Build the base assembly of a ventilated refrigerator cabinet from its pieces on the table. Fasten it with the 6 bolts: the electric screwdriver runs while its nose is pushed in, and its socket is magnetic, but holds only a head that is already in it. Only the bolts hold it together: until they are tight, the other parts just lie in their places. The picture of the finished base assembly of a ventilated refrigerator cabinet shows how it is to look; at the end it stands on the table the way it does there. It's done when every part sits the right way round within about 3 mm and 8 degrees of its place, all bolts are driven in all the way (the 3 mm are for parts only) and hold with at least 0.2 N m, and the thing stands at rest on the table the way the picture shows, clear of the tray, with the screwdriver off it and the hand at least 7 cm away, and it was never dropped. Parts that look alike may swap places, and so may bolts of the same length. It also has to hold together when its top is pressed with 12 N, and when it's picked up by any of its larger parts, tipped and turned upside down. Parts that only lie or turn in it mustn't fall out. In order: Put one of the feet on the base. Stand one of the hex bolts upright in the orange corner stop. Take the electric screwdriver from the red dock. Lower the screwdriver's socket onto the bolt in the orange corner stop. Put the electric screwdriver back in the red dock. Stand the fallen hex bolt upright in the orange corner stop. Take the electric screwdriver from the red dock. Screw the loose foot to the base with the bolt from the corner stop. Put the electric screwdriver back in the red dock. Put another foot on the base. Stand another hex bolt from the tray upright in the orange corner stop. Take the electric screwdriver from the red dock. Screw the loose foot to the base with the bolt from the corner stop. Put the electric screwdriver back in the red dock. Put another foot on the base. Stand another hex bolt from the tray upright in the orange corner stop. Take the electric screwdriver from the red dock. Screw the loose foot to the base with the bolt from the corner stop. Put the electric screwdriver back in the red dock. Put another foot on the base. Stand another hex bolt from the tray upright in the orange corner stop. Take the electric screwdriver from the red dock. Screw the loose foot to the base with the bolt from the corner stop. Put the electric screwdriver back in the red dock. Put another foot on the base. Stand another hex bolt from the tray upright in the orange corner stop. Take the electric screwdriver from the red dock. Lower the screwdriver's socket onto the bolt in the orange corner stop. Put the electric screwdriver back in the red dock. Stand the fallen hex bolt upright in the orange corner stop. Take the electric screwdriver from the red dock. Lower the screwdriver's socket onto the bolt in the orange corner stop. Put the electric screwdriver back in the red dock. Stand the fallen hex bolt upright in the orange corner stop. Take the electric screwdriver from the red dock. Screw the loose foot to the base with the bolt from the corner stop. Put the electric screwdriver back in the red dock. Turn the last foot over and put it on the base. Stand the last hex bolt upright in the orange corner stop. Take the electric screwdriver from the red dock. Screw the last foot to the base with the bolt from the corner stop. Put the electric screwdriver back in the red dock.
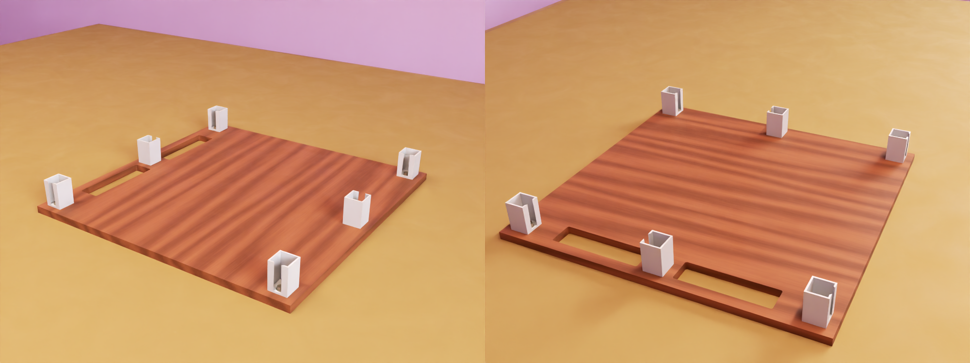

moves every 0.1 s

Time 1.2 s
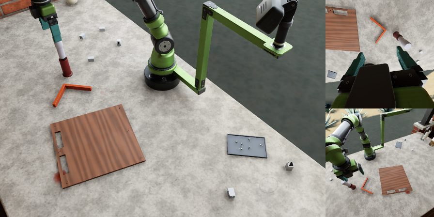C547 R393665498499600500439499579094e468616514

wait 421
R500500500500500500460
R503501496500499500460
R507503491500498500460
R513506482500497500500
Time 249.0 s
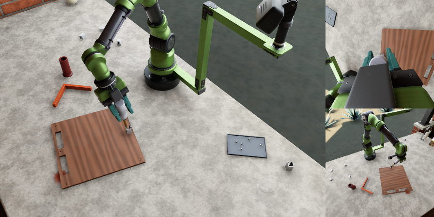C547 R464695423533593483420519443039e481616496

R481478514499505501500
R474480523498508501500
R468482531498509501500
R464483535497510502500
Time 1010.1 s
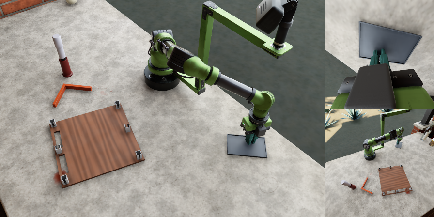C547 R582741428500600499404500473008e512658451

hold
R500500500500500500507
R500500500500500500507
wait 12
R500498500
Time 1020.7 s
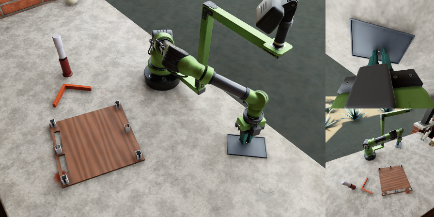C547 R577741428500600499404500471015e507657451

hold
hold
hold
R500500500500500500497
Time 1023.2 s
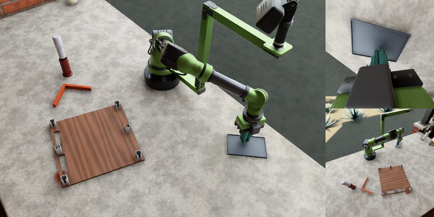C547 R575738428500600500404500471006e506655451

R470486499504498504500
R460487499505497505500
R452488500507496505500e471489505
R448489502507496505500
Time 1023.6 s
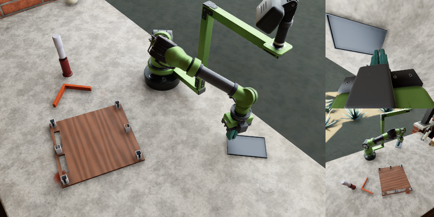C547 R559732427493600507406496466006e496649454

R447490503507497506500
R447491504508497506500
R446491505508496506500e475490511
R446491507508496506500
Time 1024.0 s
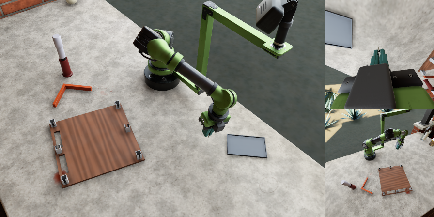C547 R535728429485597517408492461006e483644459

R447491508508497506500
R447491509509497506500
R447492510509497506500
R448494512508497506500e483491515
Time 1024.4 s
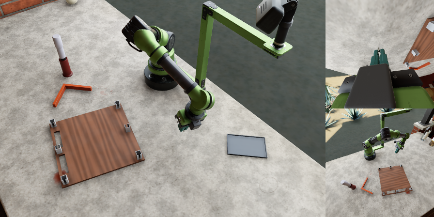C547 R512724433476593528411490455006e475638465

R448495514508497506500
R448495515509497506500
R448494516509497506500
R448495517509497506500
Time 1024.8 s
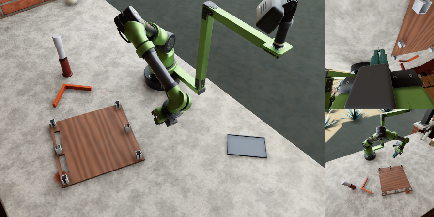C547 R490722439467586538414489450006e469634472

R448496518509497506500e489494514
R449497519509497506500
R449497521509497505500
R450498522509497505500
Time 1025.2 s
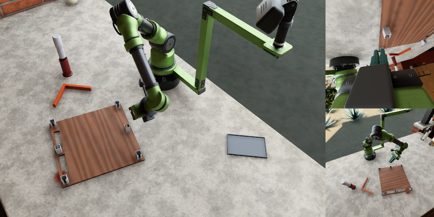C547 R467720448458578547417489445006e465631479

R451499523509497506500
R451499524509497506500e492498510
R451500525509497506500
R452501526509497506500
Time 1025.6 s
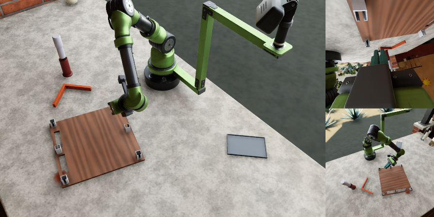C547 R445720458450567555420490440006e462630483

R454501527509497505500
R455501528508497505500e489502508
R456502529508497505500
R456502530509498505500
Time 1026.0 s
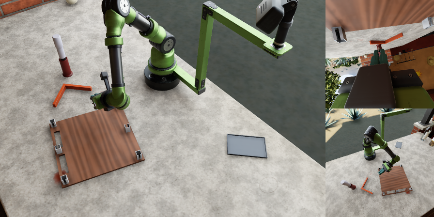C547 R425721471443555561424492436006e458630487

R458502532509498506500
R459503533509497506500
R459504534509497505500e485508506
R460505534508498505500
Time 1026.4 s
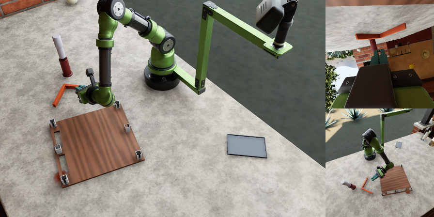C547 R406722485437541566427496432006e452633489

R461505536508498505500
R464506534508498505500
R468509531508498505500e483516502
R475512524506498504500
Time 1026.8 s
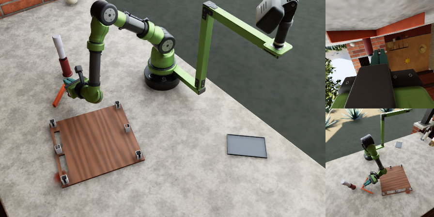C547 R390725500433528568428499430006e445638490

R483513517504499502500
R491512510502499501500
R497509504
R499506500500500501500
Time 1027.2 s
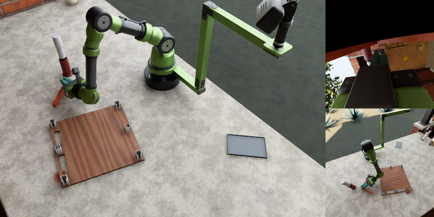C547 R386730505431524569429500429006e441644489

hold
hold
hold
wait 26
R500501500
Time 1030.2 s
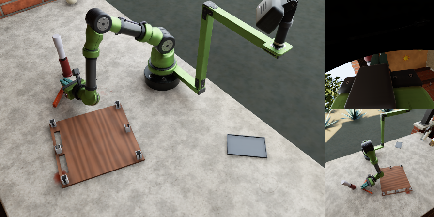C547 R386731505431524569429500429006e441644489

R500502500
R500503500
R500505501
R500505501
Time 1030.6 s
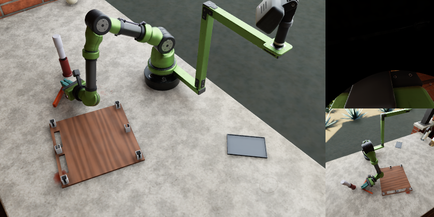C547 R386732505431524569429500429006e440646488

R499504501
R499503502
hold
R499501502
R499500502
R498500502
